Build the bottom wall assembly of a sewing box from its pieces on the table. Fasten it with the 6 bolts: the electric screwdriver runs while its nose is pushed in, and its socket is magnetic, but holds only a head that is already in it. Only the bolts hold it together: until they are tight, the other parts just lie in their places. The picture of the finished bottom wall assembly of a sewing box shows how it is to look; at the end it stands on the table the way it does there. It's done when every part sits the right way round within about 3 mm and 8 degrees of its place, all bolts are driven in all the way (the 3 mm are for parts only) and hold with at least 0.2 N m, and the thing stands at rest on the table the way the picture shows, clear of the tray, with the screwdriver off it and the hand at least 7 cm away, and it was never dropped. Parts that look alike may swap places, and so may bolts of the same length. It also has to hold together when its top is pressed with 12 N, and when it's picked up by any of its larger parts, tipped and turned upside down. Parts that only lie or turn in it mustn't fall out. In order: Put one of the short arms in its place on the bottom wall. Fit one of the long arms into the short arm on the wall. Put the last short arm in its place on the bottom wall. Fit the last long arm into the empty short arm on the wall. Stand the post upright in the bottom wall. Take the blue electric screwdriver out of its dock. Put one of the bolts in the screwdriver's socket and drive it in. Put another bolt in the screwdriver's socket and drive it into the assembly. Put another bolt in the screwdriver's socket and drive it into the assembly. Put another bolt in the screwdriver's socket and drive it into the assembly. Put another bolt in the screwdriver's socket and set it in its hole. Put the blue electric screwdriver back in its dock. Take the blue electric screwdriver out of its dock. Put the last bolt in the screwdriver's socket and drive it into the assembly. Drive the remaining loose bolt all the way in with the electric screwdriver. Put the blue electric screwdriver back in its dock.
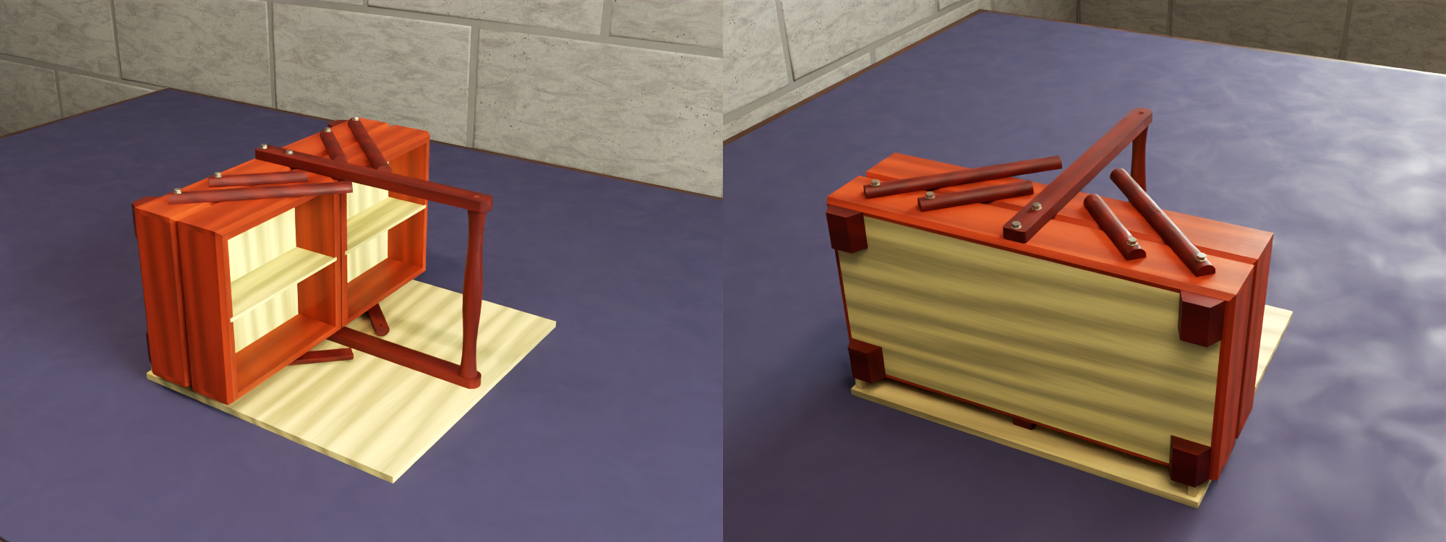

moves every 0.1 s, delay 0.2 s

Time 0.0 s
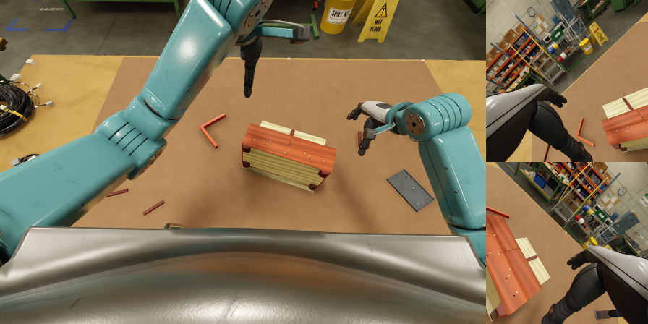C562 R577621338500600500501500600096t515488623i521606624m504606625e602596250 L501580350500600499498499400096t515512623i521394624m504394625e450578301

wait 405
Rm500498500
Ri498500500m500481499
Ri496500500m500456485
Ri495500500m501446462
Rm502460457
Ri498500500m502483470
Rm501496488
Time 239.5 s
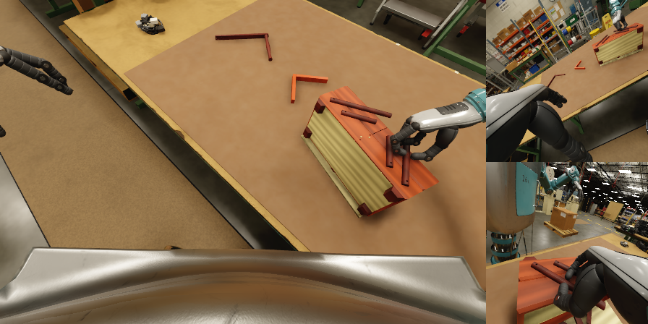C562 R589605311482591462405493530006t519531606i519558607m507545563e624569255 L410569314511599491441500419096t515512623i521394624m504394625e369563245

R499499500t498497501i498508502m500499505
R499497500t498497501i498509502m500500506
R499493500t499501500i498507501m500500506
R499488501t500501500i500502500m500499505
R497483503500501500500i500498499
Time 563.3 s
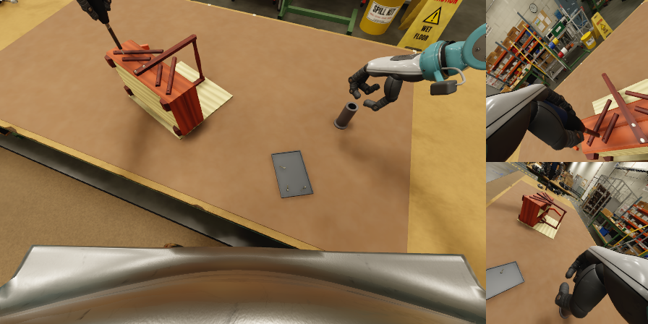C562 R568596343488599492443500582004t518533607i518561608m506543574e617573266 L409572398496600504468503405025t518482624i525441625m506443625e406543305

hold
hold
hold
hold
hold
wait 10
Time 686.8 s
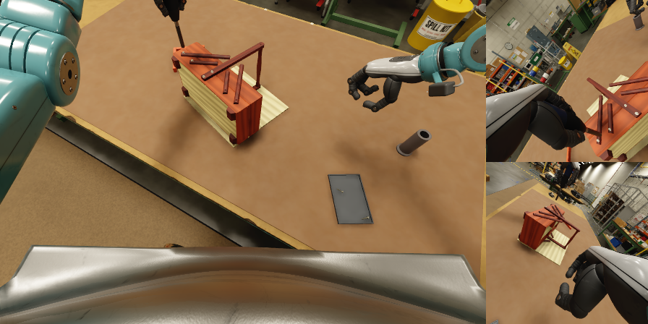C562 R568596342489599492444501583005t518533606i518562607m506544574e619571266 L457570396497599510423504436024t519483625i524442626m506445625e430547311

B466448526
B467450525
Lt498481496 B469454524
B473461521
B479469516
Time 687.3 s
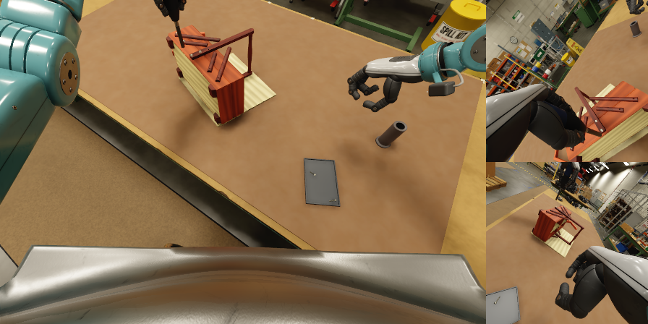C562 R568596342489599492444500583005t518533606i518562607m506544574e618571266 L457570396497599510423504436024t519483625i524442626m506445625e429547311

B486478511
L499500501499500500500 B493489506
L499500501
hold
hold
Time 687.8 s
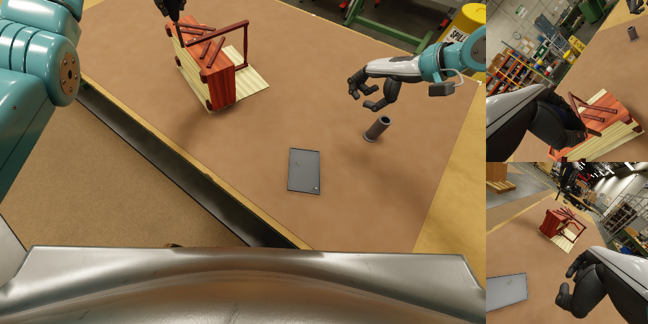C562 R568596342488599492444500583005t518533606i518562607m506544574e618571266 L457569396497599510423504436024t519483625i524442626m506445625e429546312

hold
hold
hold
hold
hold
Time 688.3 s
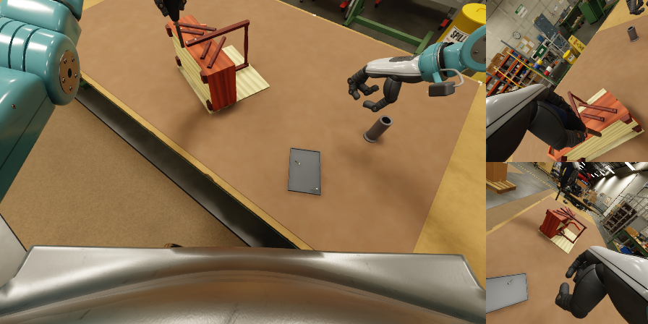C562 R568596342489599492444500583005t518533606i518562607m506544574e618571266 L457570396497599510423504436024t519483625i524442626m506445625e430546312

hold
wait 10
R498500499500496500500 L502498498500501500500
R496501498500492500500 L504498497500503500500
R494501498499488501500 L507497495500505500500
R493501497499484501500 L509496493500506500500
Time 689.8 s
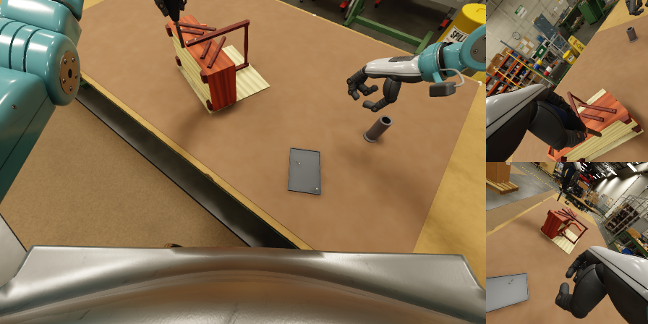C562 R567596342489599491441501581005t518533606i518562607m506544574e618571266 L457569395497599510423504437024t519483625i524442626m506445625e430546311

R492502497499482501500 L510496492500506500500
R491502496499481501500 L510496492500506500500
R490502496499481501500 L511496493500507500500
R489504496499481501500 L512496492500507500500
R489507496499481501500 L514496489499507500500
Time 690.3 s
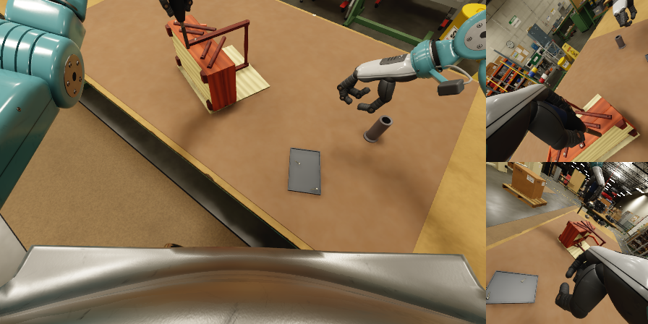C562 R563597340491599486417500556005t518533606i518562607m506544574e614572272 L463568392498599510416504447024t519483625i524442626m506445625e431547311

R488509496499481500500 L517497487499507500500
R487513495498481500500 L521499484500508500500
R486516495498481500500 L524499482500508500500
R485518494499481500500 L526499482500508500500
R485518494499481500500 L527499482500508500500e506506499
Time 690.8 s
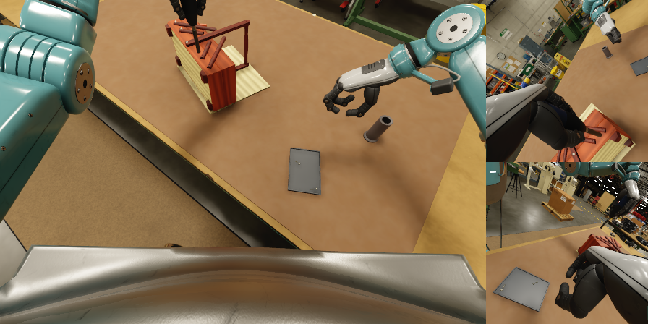C562 R557603337496598481403501525005t518533606i518562607m506544574e607573280 L472567384500599511409504459024t519483625i524442626m506445625e433551311

R485519494499481500500 L527499482500509500500e503504499
R484519494499481500500 L527499481499509500500e501502500
R484519494499481500500 L527499482499508500500e502501500
R484519495499481500500 L526499482500508500500
R485519495499481500500 L526498482500508500500
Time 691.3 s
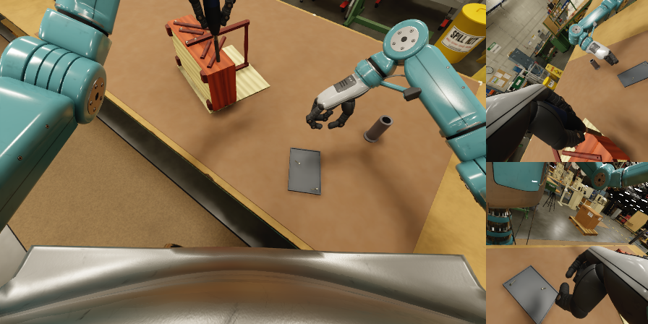C562 R549613334503598479401501490005t518533606i518562607m506544574e598576286 L487567375501599510404503473024t519483625i524442626m506445625e435554310

R485520494499481499500 L526499481499508500500e508500499
R485521494499481499500 L526500482500509500500e504498500
R484522494499481500500 L524502483500509499500
R485525495499481500500 L522506485500509499500
R486528495499482499500 L520509486499508500500i499509497
